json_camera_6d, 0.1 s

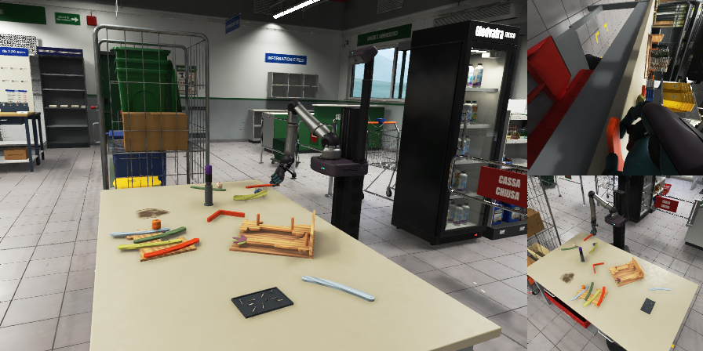R 45 65 2326, -76 65 -4, 24 21 -95, 11, tips 18 28 107, 17 65 108, 6 44 64, -10 41 57, -21 40 52. Base. Camera 573, 3 -98 -22
{"arm": {"position": [0.045, 0.065, 2.326], "rotation": [0.609, 0.729, 0.312, 0.235, 0.210, -0.949], "gripper": 0.011, "thumb": [0.018, 0.028, 0.107], "index": [0.017, 0.065, 0.108], "middle": [0.006, 0.044, 0.064], "ring": [-0.010, 0.041, 0.057], "little": [-0.021, 0.040, 0.052]}, "base": [0.000, 0.000, 0.000]}

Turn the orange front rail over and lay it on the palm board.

{"arm": {"position": [0.045, 0.054, 2.324], "rotation": [0.609, 0.729, 0.312, 0.236, 0.209, -0.949], "gripper": 0.000, "thumb": [0.018, 0.038, 0.102], "index": [0.019, 0.054, 0.103], "middle": [0.006, 0.045, 0.063], "ring": [-0.011, 0.042, 0.056], "little": [-0.021, 0.041, 0.051]}, "base": [0.000, 0.000, 0.000]}
